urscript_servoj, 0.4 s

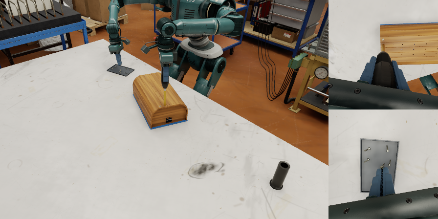R joints 76 57 -96 108 -96 67 -77, 418 -224 819, -1 18 -98, 80 60 10, 2. L joints 103 46 -98 69 -82 95 -14, 558 341 1022, 0 0 -100, -60 -80 0, 31. Torso joints 378. Base. Camera 1225 1058 1586, -54 -59 -60, -74 67 1
servoj([1.3220, 1.0005, -1.6816, 1.8801, -1.6819, 1.1772, -1.3460]) # right
rq_move(251) # right
servoj([1.8020, 0.8030, -1.7075, 1.2059, -1.4326, 1.6559, -0.2400]) # left
rq_move(183) # left
set_torso([0.378])
set_base([0.000, 0.000, 0.0000])

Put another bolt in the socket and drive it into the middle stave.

servoj([1.1721, 1.0484, -1.5075, 1.7852, -1.2108, 0.9444, -1.4683]) # right
rq_move(247) # right
servoj([1.8361, 0.7847, -1.6889, 1.2383, -1.4129, 1.6986, -0.1902]) # left
rq_move(255) # left
set_base([0.000, 0.000, 0.0001])
